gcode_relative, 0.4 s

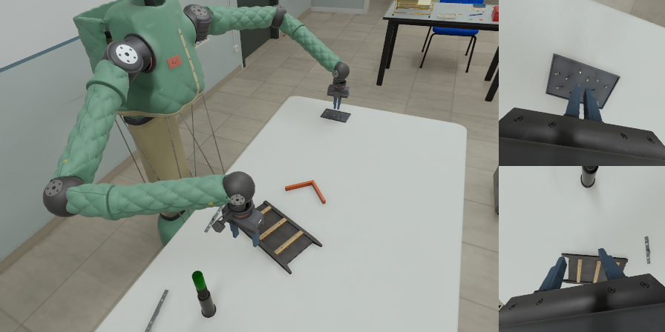R 729 -532 221, 1 0 -100, -100 7 -1, 60. L 701 575 56, 0 0 -100, 100 5 0, 8. Camera 1070 -1028 1011, -40 65 -65, 88 46 -8

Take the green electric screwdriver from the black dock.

T1 G91 G1 X-26.6 Y-67.6 Z22.6 A0.1 B0.1 C3.1 S60.2
T2 G91 G1 X-0.1 Y-0.3 Z0.2 A0.0 B0.0 C0.0 S9.2
